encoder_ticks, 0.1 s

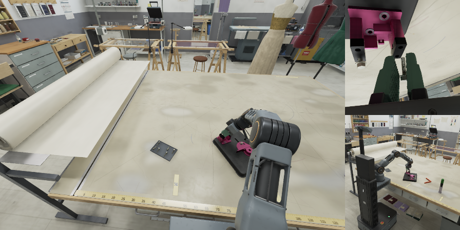R joints 18 50 75 34 57 -86, 627 -98 876, 20 42 -88, -76 64 13, 13. Torso joints 465. Base. Camera 25 174 1502, 76 7 -64, 9 -100 0
2258,2612,2904,2430,2692,1070,13,465,0,0,2048

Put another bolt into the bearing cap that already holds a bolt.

2311,2649,2846,2485,2731,924,7,465,0,0,2048
